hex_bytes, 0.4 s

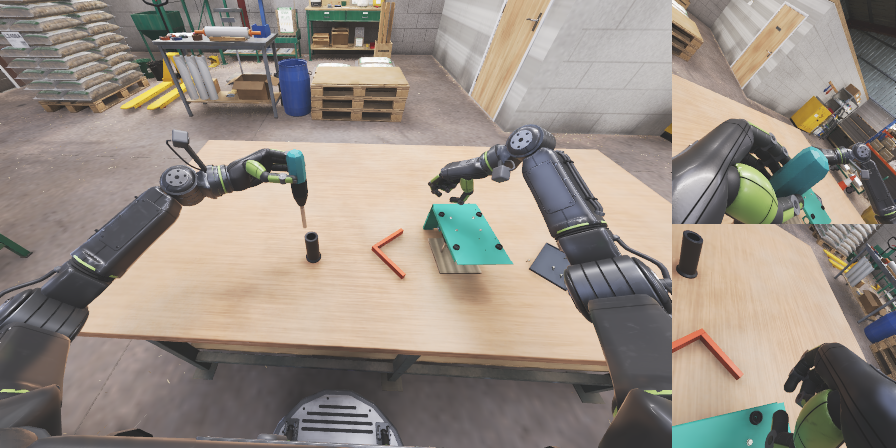R 306 435 498, 0 100 0, -78 0 63, 11, tips 17 29 106, 17 66 108, 7 43 74, -10 41 66, -21 39 59. L -87 290 420, 96 10 -27, -28 5 -96, 27, tips 15 -25 124, 21 -67 126, 4 -67 125, -13 -66 121, -28 -63 109. Base. Head 2 47. Camera 1368, 0 73 68, 100 0 0

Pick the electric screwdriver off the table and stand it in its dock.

800800800800800800E348008008008008008008008008008008008008008008006377B78AA7E97EA805DEB800800800800800800800800800800800800800800800800800800800800
